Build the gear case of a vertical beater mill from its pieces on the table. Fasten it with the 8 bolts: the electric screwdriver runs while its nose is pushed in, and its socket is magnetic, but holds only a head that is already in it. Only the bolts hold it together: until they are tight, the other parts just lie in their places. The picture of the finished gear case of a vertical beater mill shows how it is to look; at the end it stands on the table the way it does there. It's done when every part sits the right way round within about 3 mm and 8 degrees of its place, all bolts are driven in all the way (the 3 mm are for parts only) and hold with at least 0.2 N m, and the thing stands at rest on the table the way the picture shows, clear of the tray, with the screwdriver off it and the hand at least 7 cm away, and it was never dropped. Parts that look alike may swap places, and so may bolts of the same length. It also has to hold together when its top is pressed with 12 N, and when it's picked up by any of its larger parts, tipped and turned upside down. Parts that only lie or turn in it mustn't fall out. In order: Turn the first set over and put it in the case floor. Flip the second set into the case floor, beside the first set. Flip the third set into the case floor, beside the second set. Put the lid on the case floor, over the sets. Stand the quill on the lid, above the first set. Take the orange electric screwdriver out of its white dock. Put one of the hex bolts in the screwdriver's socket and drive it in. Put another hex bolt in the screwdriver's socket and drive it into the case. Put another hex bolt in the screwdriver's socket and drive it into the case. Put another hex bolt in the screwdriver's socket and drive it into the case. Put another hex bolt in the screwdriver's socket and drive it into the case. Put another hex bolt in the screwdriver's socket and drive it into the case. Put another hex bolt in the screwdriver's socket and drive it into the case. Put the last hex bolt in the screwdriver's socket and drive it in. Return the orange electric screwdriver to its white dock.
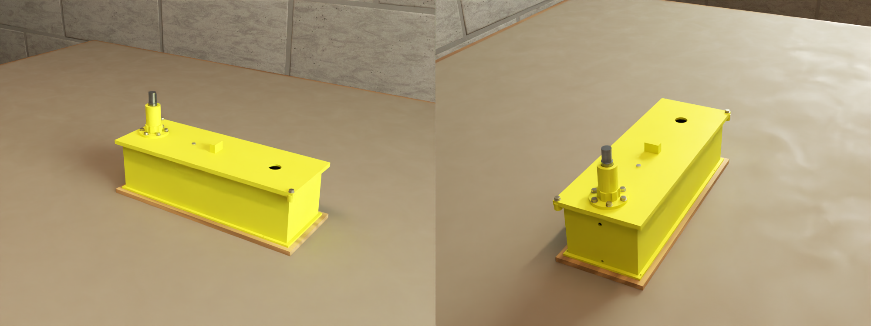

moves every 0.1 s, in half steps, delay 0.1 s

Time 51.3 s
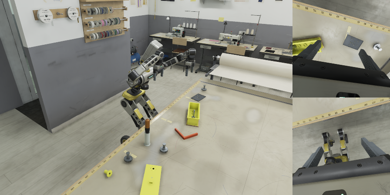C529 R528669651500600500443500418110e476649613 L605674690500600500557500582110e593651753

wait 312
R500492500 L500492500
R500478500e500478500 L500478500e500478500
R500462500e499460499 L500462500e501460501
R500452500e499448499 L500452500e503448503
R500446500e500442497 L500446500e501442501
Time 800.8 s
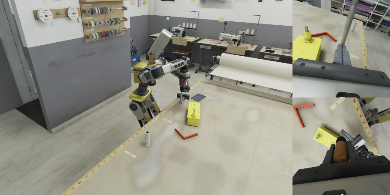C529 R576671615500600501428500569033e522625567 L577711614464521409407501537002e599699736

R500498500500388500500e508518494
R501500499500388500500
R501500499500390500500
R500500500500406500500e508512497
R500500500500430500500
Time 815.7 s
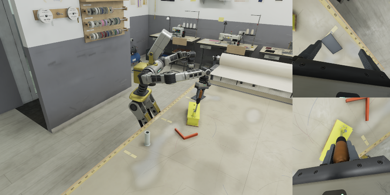C529 R608686591487598488413483453033e546638578 L611687716500600499503501600108e592653782

R503504503
hold
hold
R499496499503500497500
R494496492507500493500
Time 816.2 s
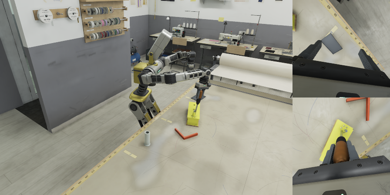C529 R608687592487598488413483453033e547639578 L611687716500600499503501600108e592653782

R488496486510500490500
R484498485511500488500
R484498485512500487500
R484500485511500488500
R488500489508500491500
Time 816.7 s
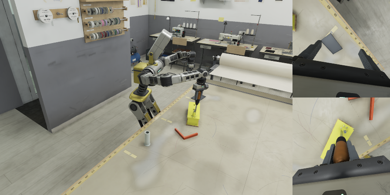C529 R605687588497600497412496452033e539640571 L611687716500600499503501600108e592653782

R493498493
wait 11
R500500500
R500502500
R500504500
R500508500
R500512500
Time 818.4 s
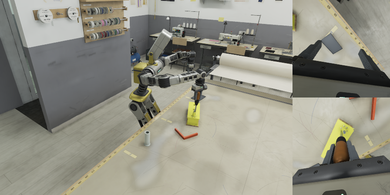C529 R604687587500600500412500452033e535641568 L611687716501600499503501600108e592653782

R500514500
R500514500
R501514499
hold
R500512497
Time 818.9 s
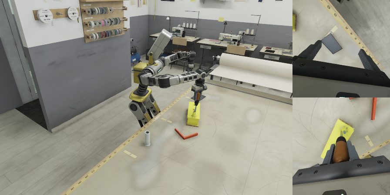C529 R604688587499600500412499452033e535642568 L611687716501600499503501600108e592653782

hold
hold
R499512499
hold
R500514497
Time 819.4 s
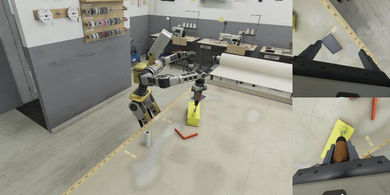C529 R604688587500600500412500452033e535642568 L611687716500600499503501600108e592653782

hold
hold
R500512500
hold
hold
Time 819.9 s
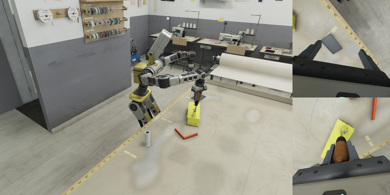C529 R604688587500600500412500452033e535642568 L611687716501600499503501600108e592653782

R500512497
R500514497
hold
hold
hold
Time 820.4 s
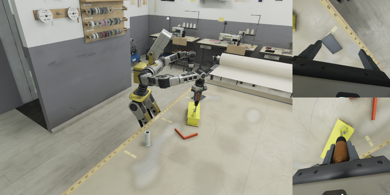C529 R604688587500600500412500452033e535642568 L611687716501600499503501600108e592653782

hold
hold
hold
hold
hold
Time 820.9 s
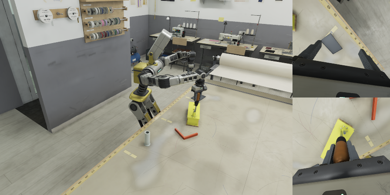C529 R604689587500600500412500452033e535642568 L611687716501600499503501600108e592653782

hold
hold
hold
hold
hold
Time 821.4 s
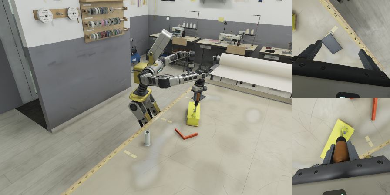C529 R604689587500600500413500451033e535642567 L611687716501600499503501600108e592653782

hold
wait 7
R499508499
R499502499
R499496499
R499484499
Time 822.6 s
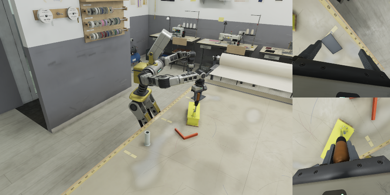C529 R604688587500600500412500452033e535642567 L611687716501600499503501600108e592653782

R501468501e503480506
R504442504
R507428507
R509424505
R506426503
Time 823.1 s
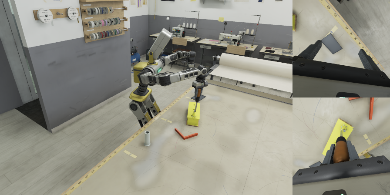C529 R604678587499600500412499452033e536637570 L611687716500600500503500600108e592653782

R501438501
R500458503
R500478503
R500490500
hold
